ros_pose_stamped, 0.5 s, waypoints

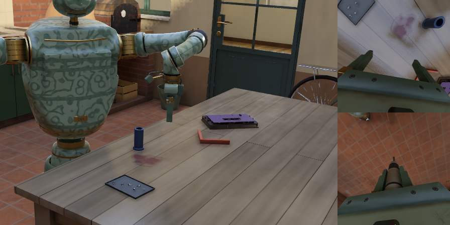R 510 -557 256, 0 -1 -100, 97 24 0, 31. L 485 241 209, 0 0 -100, -86 51 0, 110. Base. Camera 1788 -504 692, -83 47 -30, 48 88 5
right_pose: {position: {x: 0.5099, y: -0.5574, z: 0.2561}, orientation: {x: 0.617, y: 0.787, z: -0.003, w: 0.002}}
right_gripper: {position: 0.0312}
left_pose: {position: {x: 0.4854, y: 0.2410, z: 0.2089}, orientation: {x: 0.497, y: -0.868, z: -0.001, w: 0.001}}
left_gripper: {position: 0.1100}
base: {forward: 0.0000, left: 0.0000, turn_left: 0.000}

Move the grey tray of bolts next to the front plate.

right_pose: {position: {x: 0.5096, y: -0.5572, z: 0.2572}, orientation: {x: 0.617, y: 0.787, z: -0.002, w: 0.002}}
right_gripper: {position: 0.0213}
left_pose: {position: {x: 0.5684, y: 0.0823, z: 0.1216}, orientation: {x: 0.268, y: -0.963, z: 0.002, w: 0.001}}
left_gripper: {position: 0.1097}
base: {forward: 0.0000, left: -0.0001, turn_left: 0.000}
